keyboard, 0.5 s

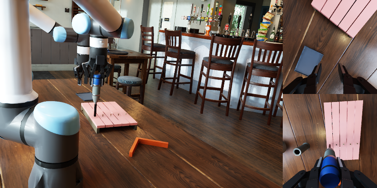R -170 274 1140, 0 100 0, 93 0 36, 35. L -289 350 1433, 0 100 0, -49 0 -87, 43. Camera 1239, 3 27 96, 100 -10 0

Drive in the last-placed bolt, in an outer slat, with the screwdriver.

R> x35
